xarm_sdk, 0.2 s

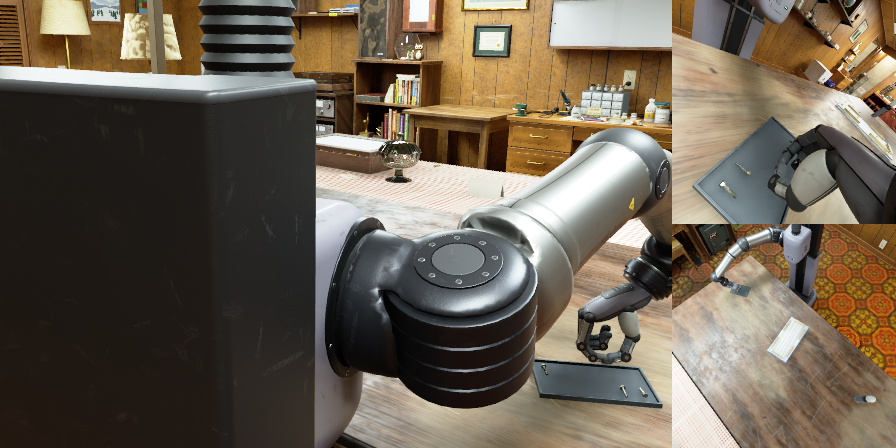R 507 -251 24, -20 -6 -98, -33 94 1, 0, tips 15 32 88, 17 42 88, 5 36 60, -8 34 53. Base. Camera -344 -261 438, 87 42 -27, 43 -90 1
arm.set_servo_cartesian([507.1, -250.9, 24.4, 179.6, -12.2, -160.6])
arm.set_gripper_position(0)
arm.move_thumb(15.1, 32.5, 87.8)
arm.move_index(16.6, 41.6, 88.4)
arm.move_middle(5.5, 36.4, 59.6)
arm.move_ring(-7.9, 34.0, 53.5)
base.move(0.0, 0.0, 0.0)

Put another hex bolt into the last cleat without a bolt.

arm.set_servo_cartesian([503.4, -268.5, 16.4, 179.8, -13.8, -160.0])
arm.move_thumb(14.2, 30.4, 90.3)
arm.move_index(14.8, 49.0, 92.1)
arm.move_middle(5.4, 36.4, 62.2)
arm.move_ring(-7.9, 33.3, 55.6)
base.move(0.0, -0.1, 0.0)
